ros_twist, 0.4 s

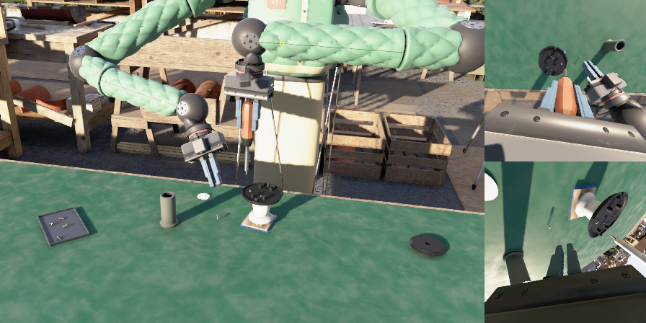R 700 -116 103, 50 44 -75, -12 89 44, 8. L 690 -37 267, 1 0 -100, -18 -98 0, 29. Base. Camera 1753 144 668, -89 -16 -42, -19 98 3

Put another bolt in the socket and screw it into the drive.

right_twist: {linear: {x: 0.008, y: 0.012, z: -0.019}, angular: {x: 0.18, y: 0.45, z: -0.45}}
right_gripper: {position: 0.009}
left_twist: {linear: {x: -0.032, y: 0.070, z: -0.015}, angular: {x: 0.00, y: -0.01, z: -0.65}}
left_gripper: {position: 0.000}
cmd_vel: {linear: {x: 0.000, y: 0.000}, angular: {z: 0.000}}
